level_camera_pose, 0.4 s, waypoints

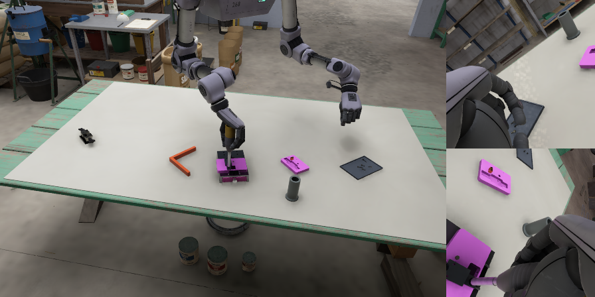R 33 668 970, -17 94 -30, 98 14 -12, 19, tips 15 29 125, 22 64 126, 5 62 125, -12 55 122, -30 57 109. L 520 705 1179, -1 98 -17, 9 17 98, 1, tips 15 -35 108, 22 -58 109, 5 -44 74, -11 -40 66, -27 -37 59. Base. Camera 827, 1 58 82, 100 -1 0
R508667493483594470598514488019t500500500i500500500m500500500r500500500l500500500 L630676545499598483509517598001t500500500i500500500m500500500r500500500l500500500 B500500500

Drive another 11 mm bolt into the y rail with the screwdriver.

R508668493483594470598514488004t505539482i498471487m500490495r500501500 L630676545499598483509517598000t500499500r500500499
